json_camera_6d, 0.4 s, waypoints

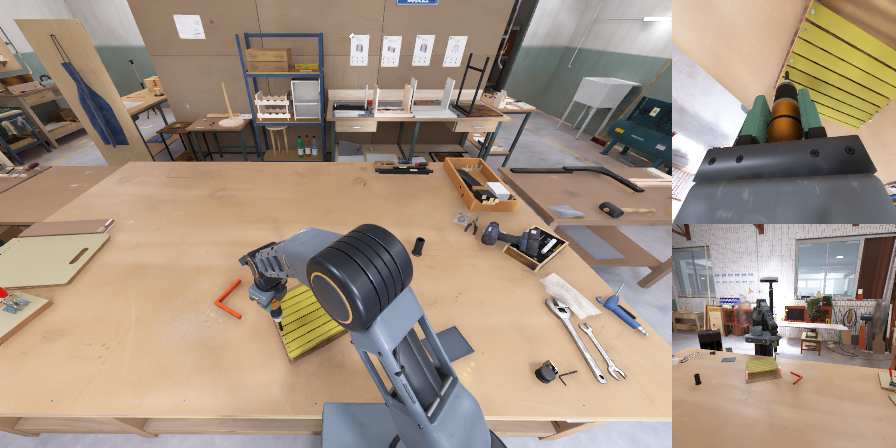R -189 218 699, -15 70 69, 46 -57 68, 35. Base. Camera 1620, 0 -76 -65
{"arm": {"position": [-0.189, 0.218, 0.699], "rotation": [-0.877, -0.416, 0.239, 0.458, -0.574, 0.679], "gripper": 0.035}, "base": [0.000, 0.000, 0.000]}

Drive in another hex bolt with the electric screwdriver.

{"arm": {"position": [-0.189, 0.220, 0.700], "rotation": [-0.877, -0.417, 0.238, 0.457, -0.576, 0.678], "gripper": 0.024}, "base": [0.000, 0.000, 0.000]}
